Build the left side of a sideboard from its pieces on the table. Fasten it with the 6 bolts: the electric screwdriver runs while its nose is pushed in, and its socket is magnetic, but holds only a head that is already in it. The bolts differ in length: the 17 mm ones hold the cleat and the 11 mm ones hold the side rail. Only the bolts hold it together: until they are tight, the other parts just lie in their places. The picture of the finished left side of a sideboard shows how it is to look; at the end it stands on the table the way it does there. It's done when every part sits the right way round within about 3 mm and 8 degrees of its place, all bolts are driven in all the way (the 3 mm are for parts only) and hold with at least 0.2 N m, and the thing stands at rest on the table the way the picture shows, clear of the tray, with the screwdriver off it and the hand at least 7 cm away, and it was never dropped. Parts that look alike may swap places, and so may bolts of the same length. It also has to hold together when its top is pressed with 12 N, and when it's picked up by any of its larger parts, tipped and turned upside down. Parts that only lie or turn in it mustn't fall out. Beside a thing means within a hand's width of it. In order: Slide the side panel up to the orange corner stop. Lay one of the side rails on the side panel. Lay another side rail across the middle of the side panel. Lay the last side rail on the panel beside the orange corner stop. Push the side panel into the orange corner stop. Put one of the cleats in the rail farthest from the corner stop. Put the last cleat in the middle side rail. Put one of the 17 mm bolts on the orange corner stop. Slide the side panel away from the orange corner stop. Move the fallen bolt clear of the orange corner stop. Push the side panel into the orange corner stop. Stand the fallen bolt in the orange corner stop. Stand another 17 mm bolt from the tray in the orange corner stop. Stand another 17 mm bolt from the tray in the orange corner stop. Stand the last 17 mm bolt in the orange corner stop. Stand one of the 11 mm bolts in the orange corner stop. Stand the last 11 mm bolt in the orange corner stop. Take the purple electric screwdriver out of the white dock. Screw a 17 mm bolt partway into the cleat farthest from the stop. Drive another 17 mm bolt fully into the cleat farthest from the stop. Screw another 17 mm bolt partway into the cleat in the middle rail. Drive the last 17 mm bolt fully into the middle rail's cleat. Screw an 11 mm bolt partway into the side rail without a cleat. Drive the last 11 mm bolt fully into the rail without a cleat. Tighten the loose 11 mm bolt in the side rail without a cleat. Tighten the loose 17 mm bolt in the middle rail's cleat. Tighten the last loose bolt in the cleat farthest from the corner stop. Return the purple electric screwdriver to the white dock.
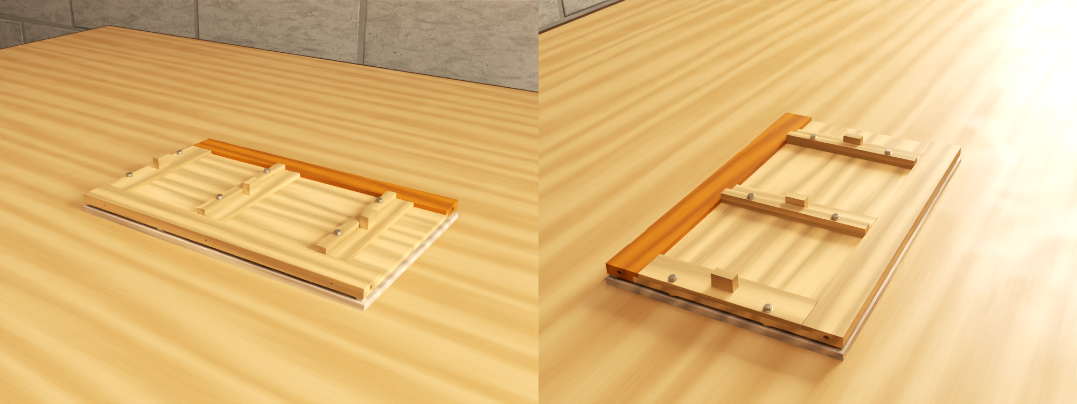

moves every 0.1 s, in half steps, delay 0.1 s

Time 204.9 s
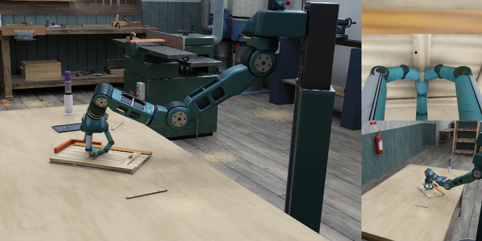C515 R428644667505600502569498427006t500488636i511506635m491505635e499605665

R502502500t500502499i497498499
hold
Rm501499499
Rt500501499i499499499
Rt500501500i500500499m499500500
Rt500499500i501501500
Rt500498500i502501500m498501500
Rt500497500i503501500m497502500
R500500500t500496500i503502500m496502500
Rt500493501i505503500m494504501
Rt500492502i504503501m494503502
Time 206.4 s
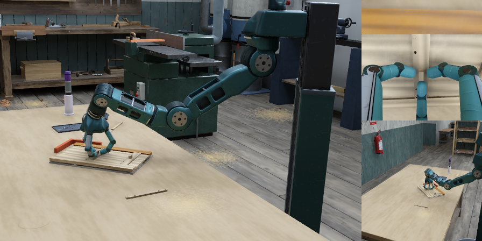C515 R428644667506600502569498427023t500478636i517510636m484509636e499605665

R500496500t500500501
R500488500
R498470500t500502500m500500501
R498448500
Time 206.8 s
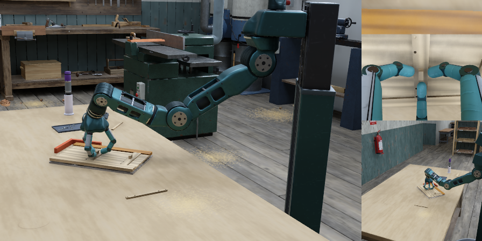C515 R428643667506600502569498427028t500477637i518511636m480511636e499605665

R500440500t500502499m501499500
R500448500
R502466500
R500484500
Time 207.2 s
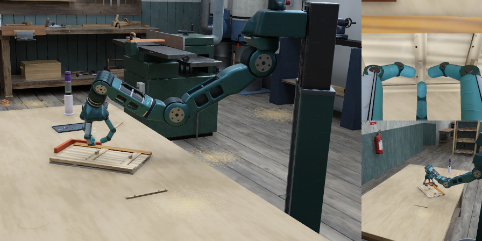C515 R428632667505600502569498427026t500479636i518511636m481511637e497601665

hold
hold
hold
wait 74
R500500502 B500500496
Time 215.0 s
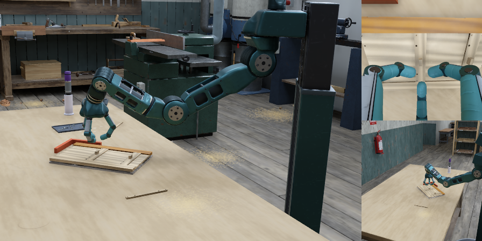C515 R428630667506600502569498427026t500479636i518511636m481511637e496600664

R501500512500502500500 B500500488
R499500530500506500500 B500500477
R500500546500508500500 B500500466
R501500554500508500500 B500500456
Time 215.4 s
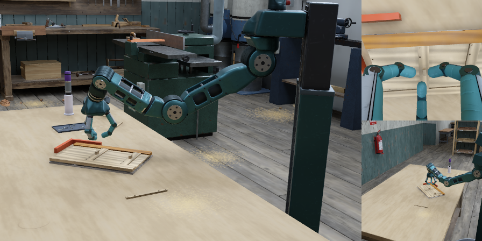C515 R428630678506600502564498423026t500479636i518511636m481511637e496600669

R503500554500510500500 B500500447
R506500550500510500500 B500500440
R508498544500508500500 B500500433
R510500540500506500500 B500500427
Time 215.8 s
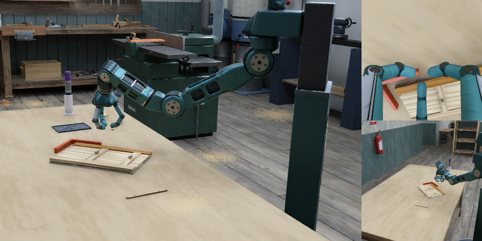C515 R433630714506600501545498411026t500479636i518511636m481511637e496600688

R512500535500506500500 B500500421
R511500527500506500500 B500500418
R511498521 B500500417
R507498514500502500500 B500500417
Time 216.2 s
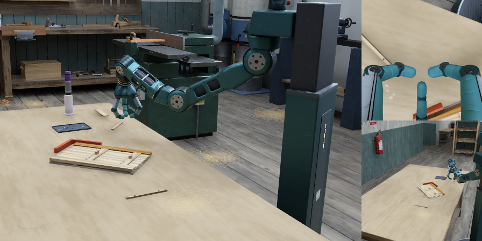C515 R449630755506600499519498402026t500479636i518511636m481511637e503600712

R504500506500502500500 B500500417
B500500419
R498500496 B500500423
R492500490500498500500 B500500428
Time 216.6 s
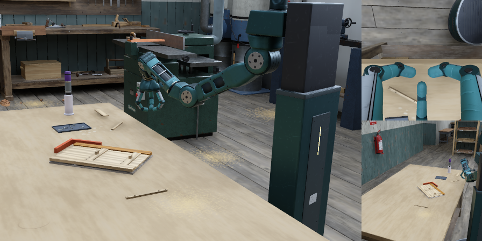C515 R473630787506600497494497400026t500479636i518511636m481511637e515600732

R483500483502496500500 B500500435
R477500479502494500500 B500500442
R473500477500492500500 B500500450
R471498475500492500500 B500500458
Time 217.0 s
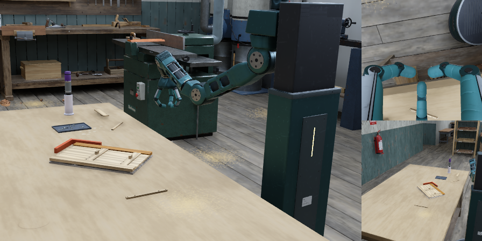C515 R492630803505600497479498402026t500479636i518511636m481511637e526600744

R465498474500492500500 B500500469
R460500470500492500500 B500500480
R456500468500492500500 B500500490
R456500468500492500500
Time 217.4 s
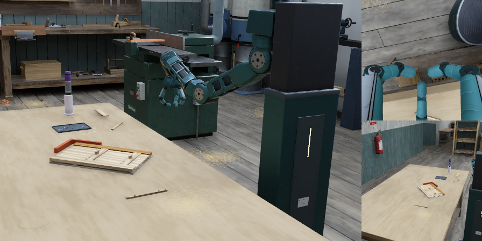C515 R495630805505600497477498403026t500479636i518511636m481511637e529600747

R463500474500492500500
R475500481500494500500
R487500489500496500500
R496500496
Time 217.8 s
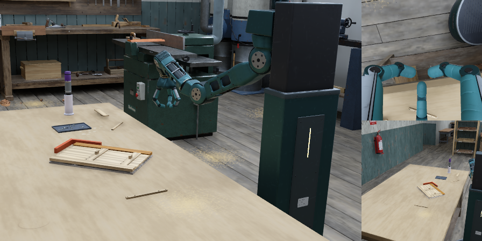C515 R489630801505600497481498402026t500479636i518511636m481511637e526600744

hold
hold
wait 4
B503500500
B511500500
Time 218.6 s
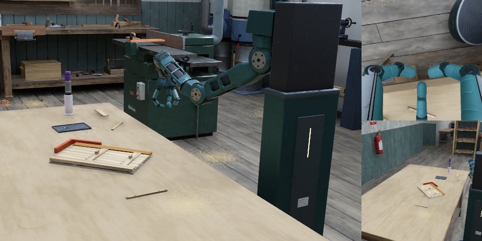C515 R488630800505600497482498402026t500479636i518511636m481511637e526600744

B522500500
B534500500
B545500500
B554500501
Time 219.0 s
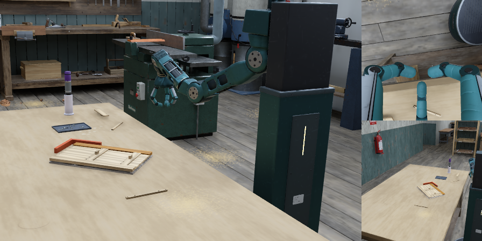C515 R485630807505600497482498402026t500479636i518511636m481511637e522600751

B560500501
R498500500 B565500501
B568500500
R500500502 B568500500
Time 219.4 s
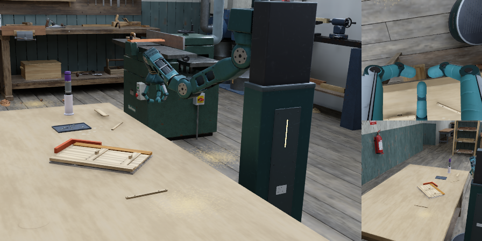C515 R473630829505600497482498402026t500479636i518511636m481511637e511600772

B566500501
R500500500 B562500501
R500498496 B556500501
B547500500
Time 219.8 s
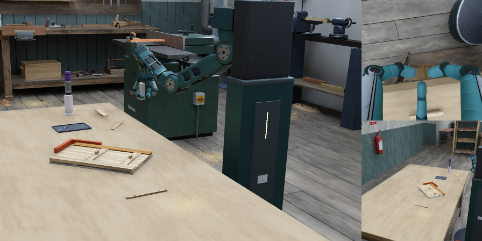C515 R460630854505600497482498402026t500479636i518511636m481511637e498599797

R502498498 B538500500
B526500500
B514500500
B504500502
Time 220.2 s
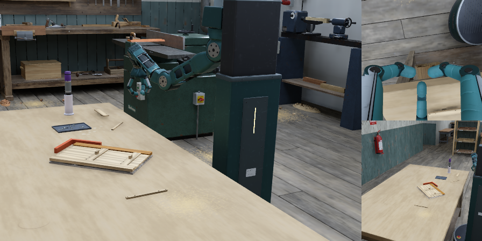C515 R452631869506600497482498402026t500479636i518511636m481511637e490599812

R496496490 B500500509
R483498483500496500500 B499500520
R469500474500492500500 B500500531
R462502468500490500500 B500500540
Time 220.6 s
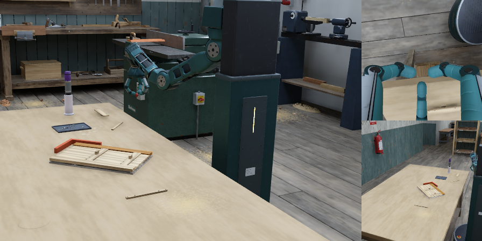C515 R447630865505600497486498401026t500479636i518511636m481511637e487599810

R462502464500490500500 B500500550
R466500462500492500500 B500500558
R470498461500492500500 B500500565
R474498467500492500500 B500500571
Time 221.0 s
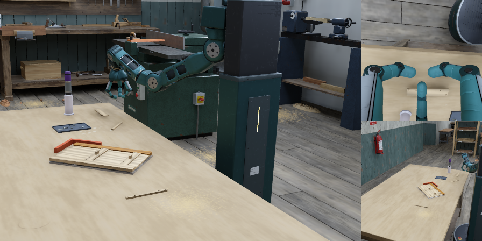C515 R425631841506600498506498400026t500479636i518511636m481511637e476599796

R479500471500494500500 B500500576
R485500473500494500500 B500500580
R491500474 B500500583
R495498482500496502500 B500500584
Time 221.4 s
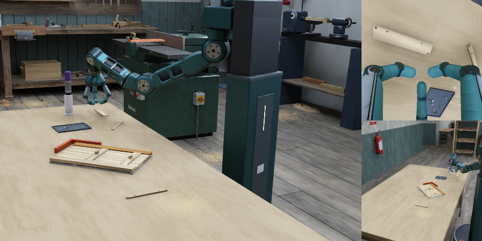C515 R404631804507600500532498405026t500479636i518511636m481511637e465598774

R497498488 B500500583
R500500496 B500500581
R500500504 B500500578
R501500514500502500500 B500500573
